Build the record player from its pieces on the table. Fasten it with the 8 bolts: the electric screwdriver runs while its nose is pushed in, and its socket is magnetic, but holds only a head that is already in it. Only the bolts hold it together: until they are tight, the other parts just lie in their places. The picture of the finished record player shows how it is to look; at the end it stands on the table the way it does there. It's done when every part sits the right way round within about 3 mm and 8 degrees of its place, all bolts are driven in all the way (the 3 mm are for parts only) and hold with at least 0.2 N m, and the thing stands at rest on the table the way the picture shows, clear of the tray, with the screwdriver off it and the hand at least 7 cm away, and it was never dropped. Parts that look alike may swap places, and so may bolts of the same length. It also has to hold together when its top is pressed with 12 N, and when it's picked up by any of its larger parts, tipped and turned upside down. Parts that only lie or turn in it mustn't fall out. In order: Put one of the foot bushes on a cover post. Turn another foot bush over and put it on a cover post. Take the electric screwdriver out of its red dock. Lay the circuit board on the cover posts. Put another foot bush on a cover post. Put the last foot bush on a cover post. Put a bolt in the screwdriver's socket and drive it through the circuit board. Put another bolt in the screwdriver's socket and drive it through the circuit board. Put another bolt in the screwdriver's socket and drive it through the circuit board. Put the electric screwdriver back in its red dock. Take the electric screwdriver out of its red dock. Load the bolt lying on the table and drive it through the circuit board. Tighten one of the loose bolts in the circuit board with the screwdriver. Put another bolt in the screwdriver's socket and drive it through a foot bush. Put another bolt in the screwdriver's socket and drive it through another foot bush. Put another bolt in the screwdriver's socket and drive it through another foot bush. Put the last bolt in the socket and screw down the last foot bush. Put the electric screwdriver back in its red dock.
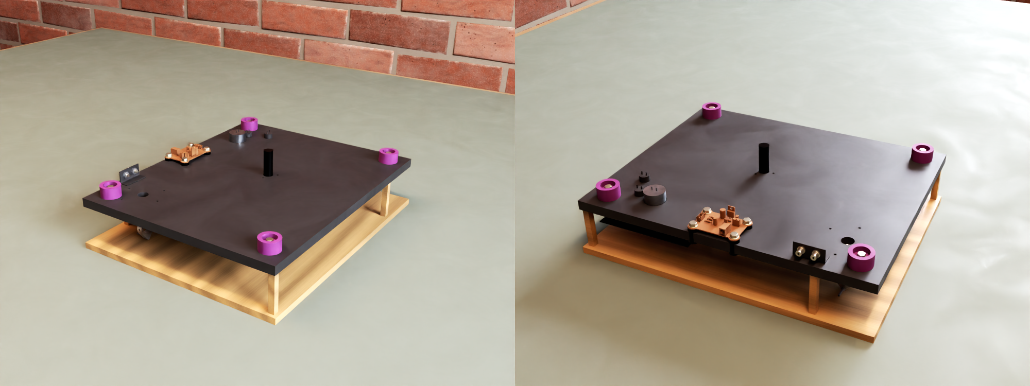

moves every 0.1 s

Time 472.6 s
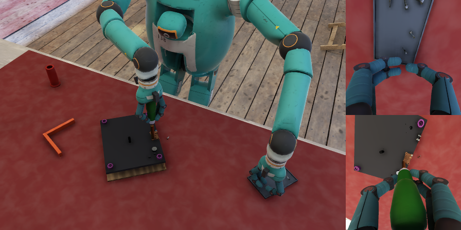C545 R482686431502600499580498560017t500483645i512521646m488513646e446627497 L577724385500600500560500420007t500513629i512488631m488488630e593628447

hold
hold
hold
hold
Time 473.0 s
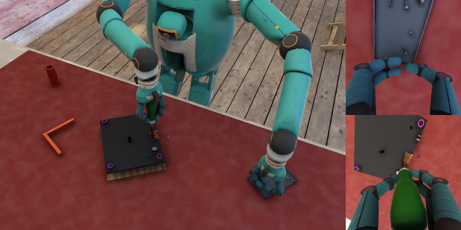C545 R482686431502600499580498560017t500483645i512521646m488513646e446627497 L577724385500600500560500420007t500513629i512488631m488488630e593628447

hold
hold
hold
hold
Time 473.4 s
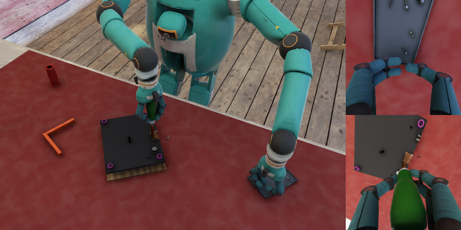C545 R482686431502600499580498560017t500483645i512521646m488513646e446627497 L577724385500600500560500420007t500513629i512488631m488488630e593628447

hold
hold
hold
hold
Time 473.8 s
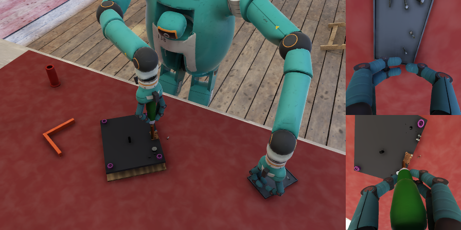C545 R482686431502600499580498560017t500483645i512521646m488513646e446627497 L577724385500600500560500420007t500513629i512488631m488488630e593628447

hold
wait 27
R499498500
R499499500
R500501500
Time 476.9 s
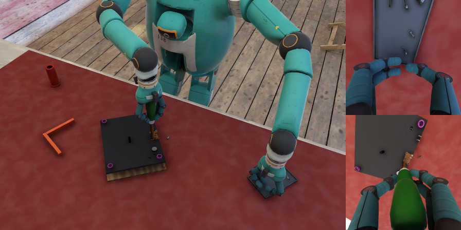C545 R482686431502600499580498560017t500483645i512521646m488513646e446627497 L577724385500600500560500420007t500513629i512488631m488488630e593628447

hold
hold
hold
hold
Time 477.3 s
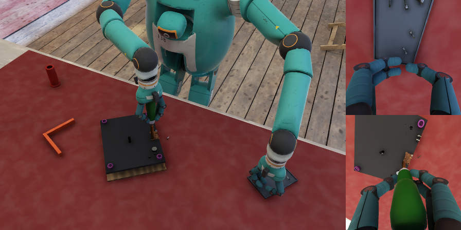C545 R482686431502600499580498560017t500483645i512521646m488513646e446627497 L577724385500600500560500420007t500513629i512488631m488488630e593628447

hold
hold
hold
hold
hold
hold
hold
hold
hold
hold
hold
Rt500521490
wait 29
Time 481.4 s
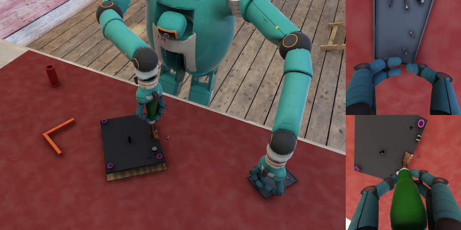C545 R482686431502600499580498560017t500483645i512521646m488513646e446627497 L577724385500600500560500420007t500513629i512488631m488488630e593628447

hold
hold
hold
hold
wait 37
